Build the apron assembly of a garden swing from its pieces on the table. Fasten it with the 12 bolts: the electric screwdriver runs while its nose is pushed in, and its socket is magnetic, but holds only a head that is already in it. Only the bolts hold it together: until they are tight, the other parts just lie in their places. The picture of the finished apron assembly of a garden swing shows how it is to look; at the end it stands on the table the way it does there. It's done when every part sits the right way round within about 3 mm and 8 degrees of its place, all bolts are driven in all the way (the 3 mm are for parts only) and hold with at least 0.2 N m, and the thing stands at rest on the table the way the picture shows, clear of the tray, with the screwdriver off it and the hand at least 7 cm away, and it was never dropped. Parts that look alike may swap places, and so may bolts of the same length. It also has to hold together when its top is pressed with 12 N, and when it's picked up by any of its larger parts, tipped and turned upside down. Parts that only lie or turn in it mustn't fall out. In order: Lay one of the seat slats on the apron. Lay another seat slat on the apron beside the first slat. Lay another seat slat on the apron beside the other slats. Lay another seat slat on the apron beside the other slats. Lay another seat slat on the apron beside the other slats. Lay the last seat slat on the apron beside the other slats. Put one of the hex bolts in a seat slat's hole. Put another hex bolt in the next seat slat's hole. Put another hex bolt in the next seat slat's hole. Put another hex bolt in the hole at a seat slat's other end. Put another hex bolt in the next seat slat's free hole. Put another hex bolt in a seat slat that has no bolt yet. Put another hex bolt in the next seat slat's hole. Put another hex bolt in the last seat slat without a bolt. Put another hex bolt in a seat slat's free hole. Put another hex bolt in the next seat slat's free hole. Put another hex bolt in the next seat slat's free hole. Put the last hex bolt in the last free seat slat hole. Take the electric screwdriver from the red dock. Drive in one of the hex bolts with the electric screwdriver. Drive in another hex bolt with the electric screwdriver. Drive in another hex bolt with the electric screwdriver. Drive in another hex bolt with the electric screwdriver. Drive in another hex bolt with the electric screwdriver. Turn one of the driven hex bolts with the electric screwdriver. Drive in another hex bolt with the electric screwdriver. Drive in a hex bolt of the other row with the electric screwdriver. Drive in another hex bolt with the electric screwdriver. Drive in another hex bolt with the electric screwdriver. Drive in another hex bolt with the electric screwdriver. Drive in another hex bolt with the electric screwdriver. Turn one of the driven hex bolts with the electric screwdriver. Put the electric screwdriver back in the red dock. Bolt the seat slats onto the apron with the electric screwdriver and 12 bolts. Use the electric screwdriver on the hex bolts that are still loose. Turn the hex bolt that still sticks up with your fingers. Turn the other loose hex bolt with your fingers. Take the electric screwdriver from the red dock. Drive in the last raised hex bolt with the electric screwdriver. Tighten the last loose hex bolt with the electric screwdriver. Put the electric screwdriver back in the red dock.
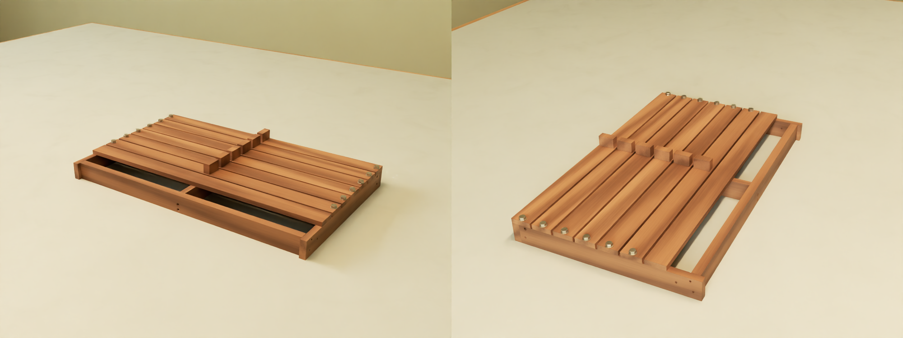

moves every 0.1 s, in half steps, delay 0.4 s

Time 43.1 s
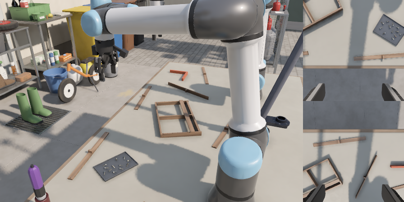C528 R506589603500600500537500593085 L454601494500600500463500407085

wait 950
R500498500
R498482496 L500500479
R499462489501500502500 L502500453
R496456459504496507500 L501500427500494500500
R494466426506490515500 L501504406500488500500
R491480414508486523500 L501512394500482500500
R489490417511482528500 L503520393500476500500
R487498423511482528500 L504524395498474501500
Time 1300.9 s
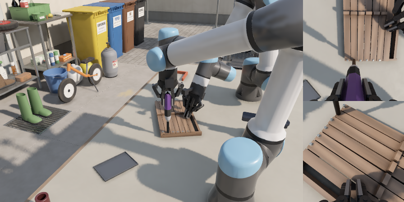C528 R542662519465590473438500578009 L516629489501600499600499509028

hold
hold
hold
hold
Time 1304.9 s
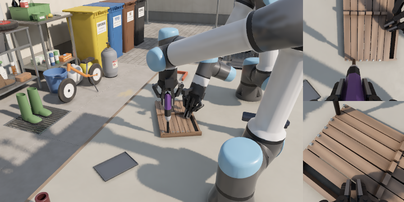C528 R542662519465590473438500578009 L516629489501600499600499509028

hold
hold
hold
hold
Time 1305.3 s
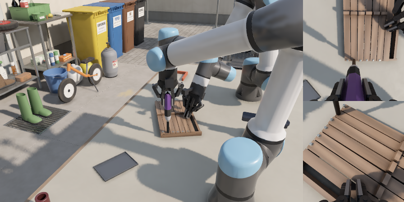C528 R542662519465590473438500578009 L516629489501600499600499509028

hold
hold
hold
hold
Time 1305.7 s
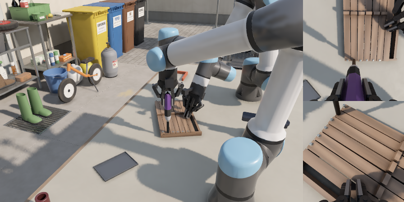C528 R542662519465590473438500578009 L516629489501600499600499509028

hold
hold
hold
hold
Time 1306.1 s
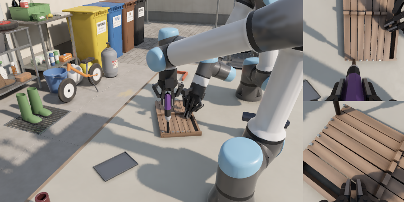C528 R542662519465590473438500578009 L516629489501600499600499509028

hold
hold
hold
hold
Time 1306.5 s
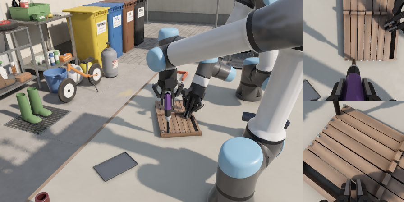C528 R542662519465590473438500578009 L516629489501600499600499509028

hold
hold
hold
hold
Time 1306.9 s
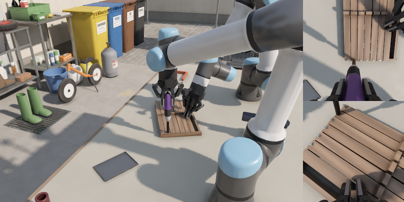C528 R542662519465590473438500578009 L516629489501600499600499509028

hold
hold
hold
hold
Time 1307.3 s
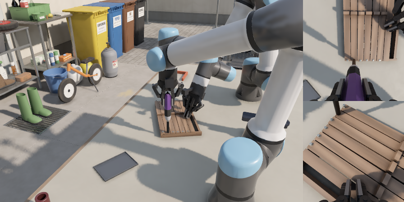C528 R542662519465590473438500578009 L516629489501600499600499509028

hold
hold
hold
hold
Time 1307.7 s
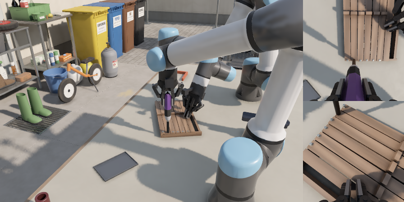C528 R542662519465590473438500578009 L516629489501600499600499509028

hold
hold
hold
hold
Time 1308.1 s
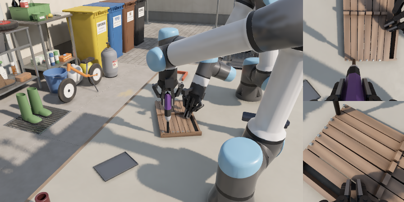C528 R542662519465590473438500578009 L516629489501600499600499509028

hold
hold
hold
hold
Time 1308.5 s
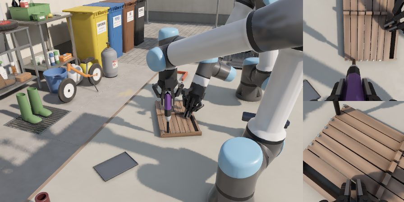C528 R542662519465590473438500578009 L516629489501600499600499509028

hold
hold
hold
hold
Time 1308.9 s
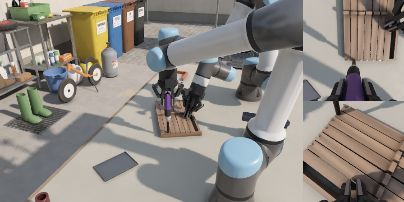C528 R542662519465590473438500578009 L516629489501600499600499509028

hold
hold
hold
hold
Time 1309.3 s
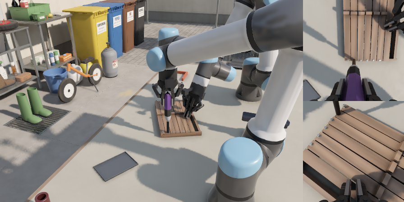C528 R542662519465590473438500578009 L516629489501600499600499509028

hold
hold
hold
hold
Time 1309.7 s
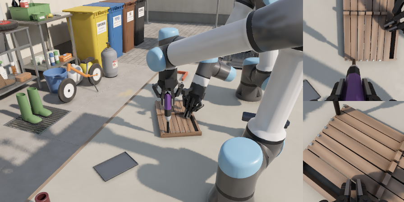C528 R542662519465590473438500578009 L516629489501600499600499509028

hold
hold
hold
hold
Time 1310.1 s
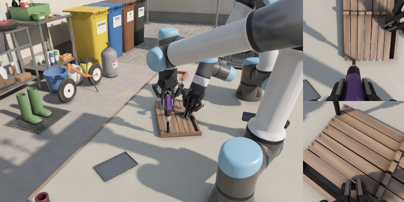C528 R542662519465590473438500578009 L516629489501600499600499509028

hold
hold
hold
hold
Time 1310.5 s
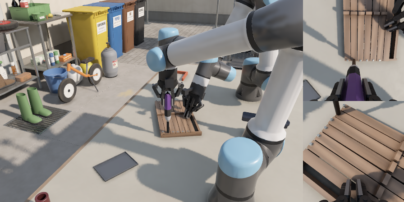C528 R542662519465590473438500578009 L516629489501600499600499509028

hold
hold
hold
hold
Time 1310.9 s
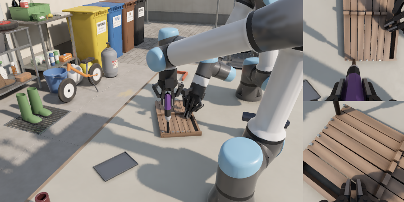C528 R542662519465590473438500578009 L516629489501600499600499509028

hold
hold
hold
hold
